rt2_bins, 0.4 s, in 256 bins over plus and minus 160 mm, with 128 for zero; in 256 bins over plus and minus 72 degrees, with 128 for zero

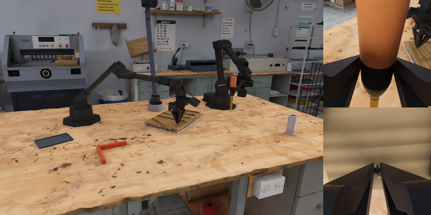R 363 5 804, 0 0 -100, -60 80 0, 6. L 369 324 955, 47 -82 -31, -87 -50 -1, 30. Camera 1417 -471 1230, -90 33 -29, 34 94 1

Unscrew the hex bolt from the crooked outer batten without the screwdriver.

0 128 128 128 128 128 128 255 128 128 128 128 128 128 179
